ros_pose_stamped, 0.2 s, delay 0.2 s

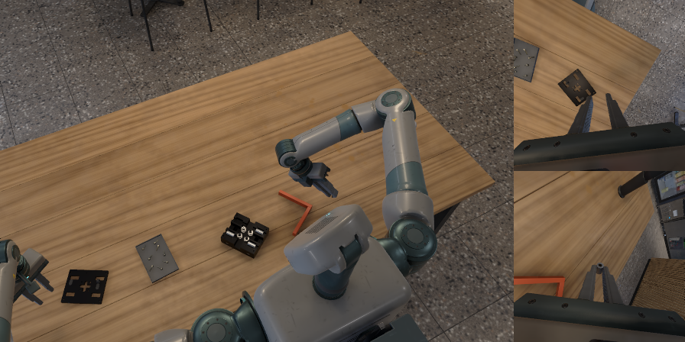R 438 -316 99, -34 -53 -78, -67 -45 60, 15. L 475 619 176, 0 0 -100, -57 82 0, 31. Base. Camera -162 278 1403, 50 -26 -83, -45 -90 1
right_pose: {position: {x: 0.4377, y: -0.3161, z: 0.0988}, orientation: {x: 0.849, y: -0.408, z: -0.043, w: 0.331}}
right_gripper: {position: 0.0152}
left_pose: {position: {x: 0.4746, y: 0.6195, z: 0.1764}, orientation: {x: 0.298, y: -0.955, z: 0.001, w: 0.001}}
left_gripper: {position: 0.0314}
base: {forward: 0.0000, left: 0.0000, turn_left: 0.000}

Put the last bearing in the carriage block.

right_pose: {position: {x: 0.4641, y: -0.2005, z: 0.0976}, orientation: {x: 0.946, y: -0.172, z: -0.121, w: 0.248}}
right_gripper: {position: 0.0004}
left_pose: {position: {x: 0.4746, y: 0.6192, z: 0.1767}, orientation: {x: 0.298, y: -0.955, z: 0.001, w: 0.001}}
base: {forward: -0.0001, left: 0.0002, turn_left: 0.001}
